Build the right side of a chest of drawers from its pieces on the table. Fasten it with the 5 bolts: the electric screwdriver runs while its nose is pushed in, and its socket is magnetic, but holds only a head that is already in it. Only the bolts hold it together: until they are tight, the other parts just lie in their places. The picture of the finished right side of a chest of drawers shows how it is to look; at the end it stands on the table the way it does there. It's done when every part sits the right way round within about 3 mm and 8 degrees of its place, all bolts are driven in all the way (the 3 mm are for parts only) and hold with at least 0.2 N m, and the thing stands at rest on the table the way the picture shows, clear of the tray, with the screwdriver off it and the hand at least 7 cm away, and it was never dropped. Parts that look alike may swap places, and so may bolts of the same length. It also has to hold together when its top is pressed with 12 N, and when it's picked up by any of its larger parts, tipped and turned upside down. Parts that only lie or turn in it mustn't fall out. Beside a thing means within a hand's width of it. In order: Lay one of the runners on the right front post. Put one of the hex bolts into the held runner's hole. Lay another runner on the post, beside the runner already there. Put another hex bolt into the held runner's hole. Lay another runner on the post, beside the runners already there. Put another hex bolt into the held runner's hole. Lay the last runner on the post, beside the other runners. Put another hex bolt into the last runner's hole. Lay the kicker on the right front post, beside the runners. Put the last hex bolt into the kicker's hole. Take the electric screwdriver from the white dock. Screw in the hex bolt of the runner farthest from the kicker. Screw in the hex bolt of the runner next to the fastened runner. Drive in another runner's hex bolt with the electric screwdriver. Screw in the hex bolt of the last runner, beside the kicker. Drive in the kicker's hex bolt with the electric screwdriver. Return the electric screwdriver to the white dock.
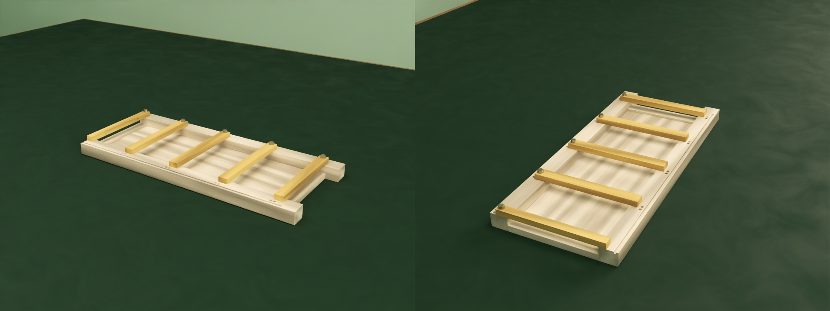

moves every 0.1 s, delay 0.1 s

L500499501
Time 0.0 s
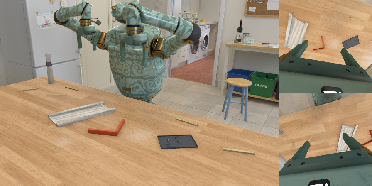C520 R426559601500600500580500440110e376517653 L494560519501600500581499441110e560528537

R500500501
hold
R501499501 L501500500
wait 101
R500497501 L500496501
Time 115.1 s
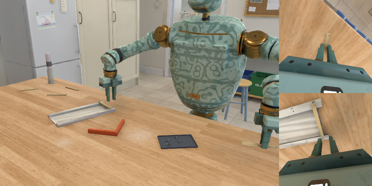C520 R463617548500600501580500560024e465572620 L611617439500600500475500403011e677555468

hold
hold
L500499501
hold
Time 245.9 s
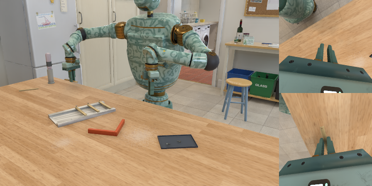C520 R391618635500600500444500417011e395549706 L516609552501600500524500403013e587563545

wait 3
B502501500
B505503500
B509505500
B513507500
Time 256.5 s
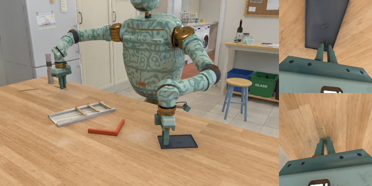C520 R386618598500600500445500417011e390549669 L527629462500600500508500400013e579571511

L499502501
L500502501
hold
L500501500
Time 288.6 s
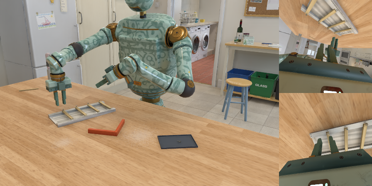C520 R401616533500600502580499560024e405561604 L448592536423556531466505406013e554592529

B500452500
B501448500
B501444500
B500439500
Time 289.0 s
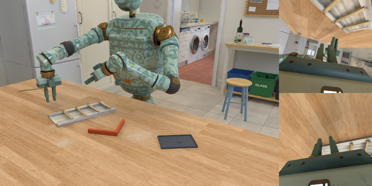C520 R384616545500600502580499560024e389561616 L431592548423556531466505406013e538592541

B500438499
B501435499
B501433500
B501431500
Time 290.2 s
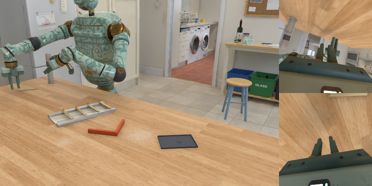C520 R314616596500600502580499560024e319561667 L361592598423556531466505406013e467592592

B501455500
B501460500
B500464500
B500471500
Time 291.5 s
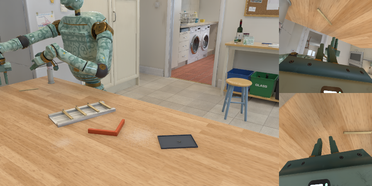C520 R288616615500600502580499560024e293561686 L335592617423556531466505406013e442592610

hold
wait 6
R500499500500500500504
R502499501500498500500 L503500500500499498500
R505499503500494500500 L508501498500499496500
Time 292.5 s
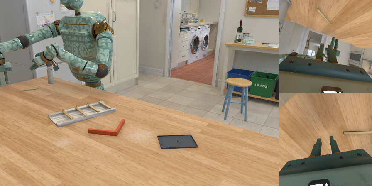C520 R288616615500600502580499560028e293561686 L335592617424557531466505406013e442592610

R510499505500488500500 L515502496500497493500
R516499507500482500504 L521504495500495488500
R522500509500474500500 L530506492500494483500
R527501512500468499505 L539509490500492479500
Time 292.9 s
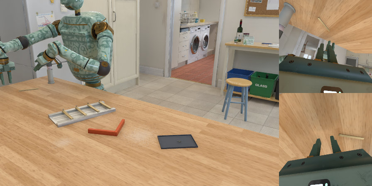C520 R294616617499600501565499576032e292563688 L343594615431567527472509404013e445588607

R531502513500463499500 L545511489500490476500
R532504514500461499505 L546512489499489475500
R531506514500461500500 L547513489498488474500
R530508514500463500503 L547514489497488475500e513476492
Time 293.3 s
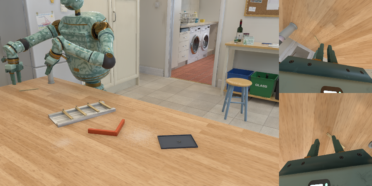C520 R307618623500600501512499599042e290567692 L363599610456588516493514401013e454575600

R526510513500467499500 L546515489496488477500
R522511511500474499500 L543515489496488478500
R516511507500481499500 L537514490496489481500
R511509503500487500500 L531512492496491484500
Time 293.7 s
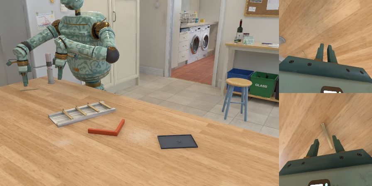C520 R318622628500600500466500594045e291573695 L382605605485599505515507401013e460566597

R506507502500494500500 L522508495497494489500
R502505501500498500504 L514505497498497493500
L507502499499498496500
hold
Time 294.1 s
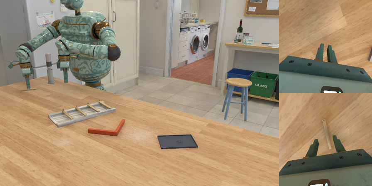C520 R320625628500600500458500591049e293576695 L391609603499600500524500403013e462562597

R500500501500500500497
hold
hold
hold
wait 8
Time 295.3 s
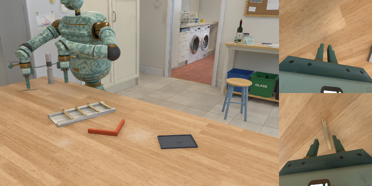C520 R320626629500600500458499591046e293576695 L391609603500600500525500403013e462562597

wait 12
R500499500500500500497
R499500500
R498502500500500500492
R496505500
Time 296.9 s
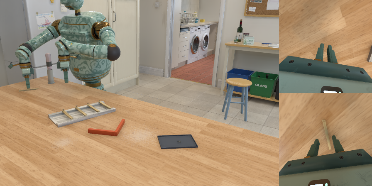C520 R319626628500600501458499591035e293576695 L391609603500600500525500403013e462562597

R494507500500501500492
R493508500
R493508500499500500497
R494507500
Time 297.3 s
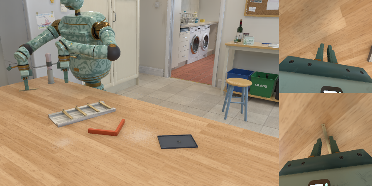C520 R316629628500600501458499591024e293577696 L391609603500600500525500403013e462562597

R496505500500500500492
R498503500
hold
R500501501
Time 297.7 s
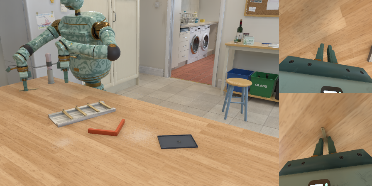C520 R315631628500600500458500591016e293578697 L391609603500600500525500403013e462562597

R500501501500500500495
hold
R500501501500500500489
hold
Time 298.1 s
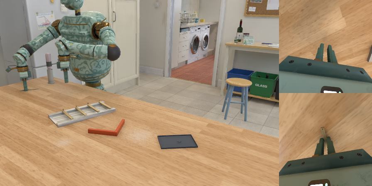C520 R315631628500600500458500591008e293579697 L391609603500600500525500403013e462562597

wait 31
R501498500
R501493500
R500486500
R500479500
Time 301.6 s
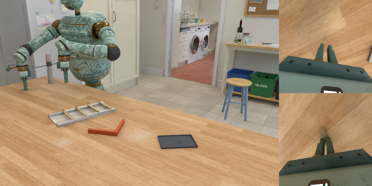C520 R315629628500600500458500591008e293578697 L391609603500600500525500403013e462562596

R501471500
R500463500
R499458500
R499455501
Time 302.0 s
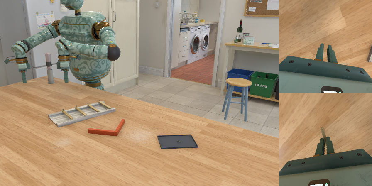C520 R315615628500600500458500591008e289571695 L391609603500600500525500403013e462562597

R499453501
R500455501
R500463500e497475494
R500472500
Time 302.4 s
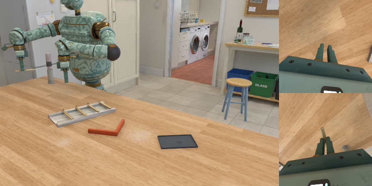C520 R315596628500600500458500591008e286557693 L391609603500600500525500403013e462562597

R501481500
R501488501
hold
hold
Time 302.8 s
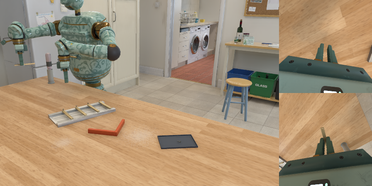C520 R315588628500600500458500591008e285550692 L391609603500600500525500403013e462562596

hold
hold
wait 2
B500503500
R500499500 B500508500
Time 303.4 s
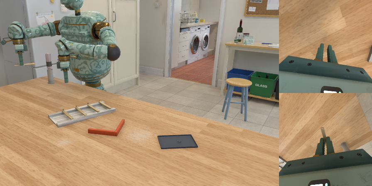C520 R315589628500600500458500591008e285550692 L391609603500600500525500403013e462562596

B500513500
B500518500
B500524500
B500529500
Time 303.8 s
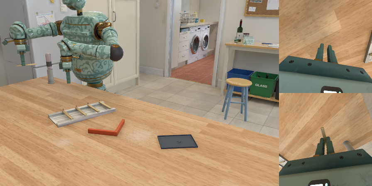C520 R320589624500600500458500591008e289550688 L396609599500600500525500403013e467562593

B500533500
B500538501
B500543501
B500546500
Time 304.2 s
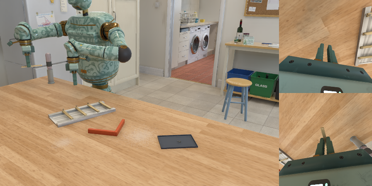C520 R333589614500600500458500591008e301550679 L409609589500600500525500403013e479562584

B500549500
B499553500
B499556500
B500558501
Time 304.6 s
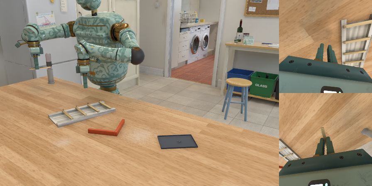C520 R351589601500600500458500591008e319550666 L427609576500600500525500403013e496562572

B500561501
B500561501
B500561500
B500563500
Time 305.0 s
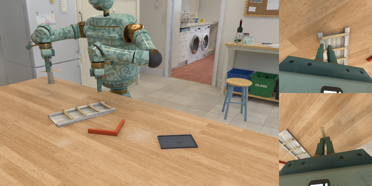C520 R373589585500600500458500591008e340550650 L450609560500600500525500403013e518562556

B500562501
B500562501
B500560500
B499559500
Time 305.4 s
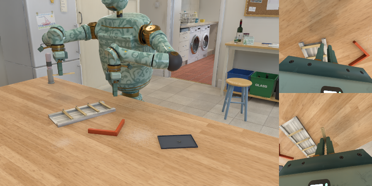C520 R396589568500600500458500591008e363550634 L472609544500600500525500403013e541562540

B499557501
B500554501
B500551500
B500548500
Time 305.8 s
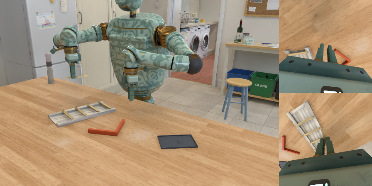C520 R416588553500600500458500591008e383550619 L492609529500600500525500403013e561562525

B500544500
B500541500
B500536501
B500531501
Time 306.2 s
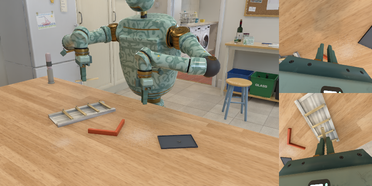C520 R432588542500600500458500591008e400550607 L508609517500600500525500403013e578562513

B500526500
B500521500
B500516500
B500511500
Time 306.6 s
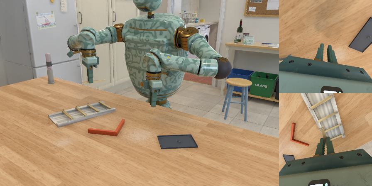C520 R441588535500600500458500591008e409550599 L517609511500600500526500403013e587562506

hold
hold
hold
hold
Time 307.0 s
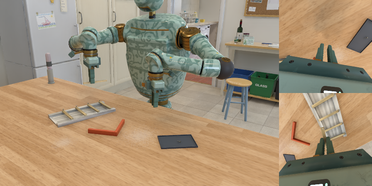C520 R442589534500600500458500591008e412550598 L518609510500600500526500403013e590562504

hold
hold
hold
hold
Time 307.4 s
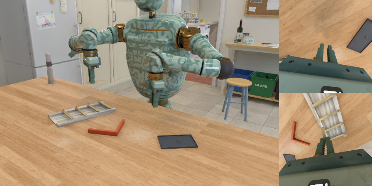C520 R442589534500600500458500591008e412550598 L518609510500600500526500403013e590562504

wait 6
L501499499500498500500
L503499496500495500500
L506500492500489500500
L509501487500482500500
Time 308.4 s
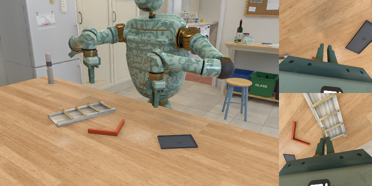C520 R442589534500600500458500591008e412550598 L519609509500600500531500405013e590562504

L513501482500474500500
L516502476500466500500
L518503472500462500500
L520504470500459500500
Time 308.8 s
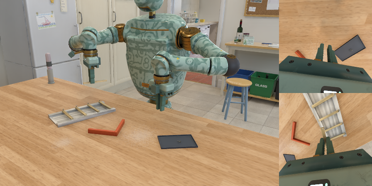C520 R442589534500600500458500591008e412550598 L525610500500600501569500428013e596559505

L521504470499458500500
L521506470499458500500
L520507470500458500500
L519509469500458500500
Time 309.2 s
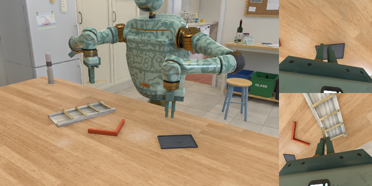C520 R442588534500600500458500591008e412550598 L534612486500600501599500485013e602556507

L519510469499458500500
L520512469499458500500
L518513472500463500500
L515514477500469500500
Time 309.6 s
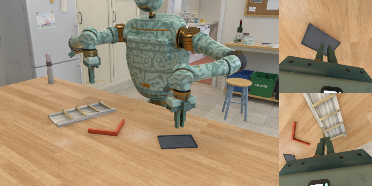C520 R442588534500600500458500591008e412550598 L542617472500600501588499547013e604555508

L512514483499476500500
L509513488499484499500
L505510493499490500500
L502507498
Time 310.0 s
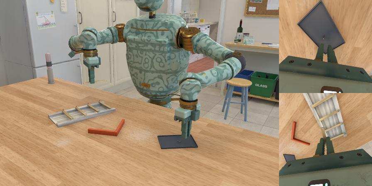C520 R442588534500600500458500591008e412550598 L547624465501600501568499573013e603557508

L501504500
hold
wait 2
L500499501
hold
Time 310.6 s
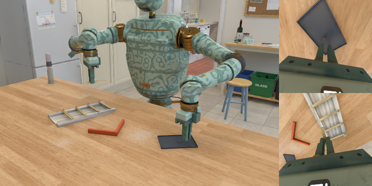C520 R442589534500600500458500591008e412550598 L547625465500600500566500575013e604558509

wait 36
L499500501
L497501501
L495502501
L492504502500501500500
L491506502500502500500
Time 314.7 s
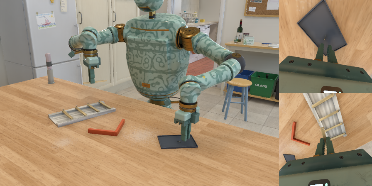C520 R442589534500600500458500591008e412550598 L546626465500600500567500575013e603558508

L493507502
L496507501
L499505500
L500503501
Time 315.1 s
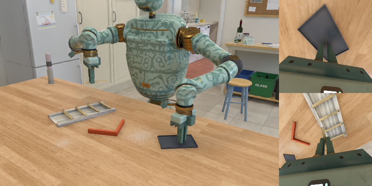C520 R442589534500600500458500591008e412550598 L543629465500600501568499574013e600560508

L500502501
L500501501
hold
hold
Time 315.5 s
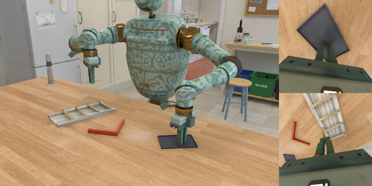C520 R442589534500600500458500591008e412550598 L542630466500600500568500573013e600561508

L500500501500500500487
hold
hold
hold
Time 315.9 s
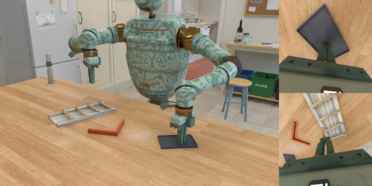C520 R442589534500600500458500591008e412550598 L542630466500600500568499573006e600561508

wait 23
R500500500500501500500 L501499500
R500500500500503500500 L501497500
R501501500500506499500 L500494500
R501502500500512498500 L499490501500501500500
R500504499500518498500 L498486502501503500500
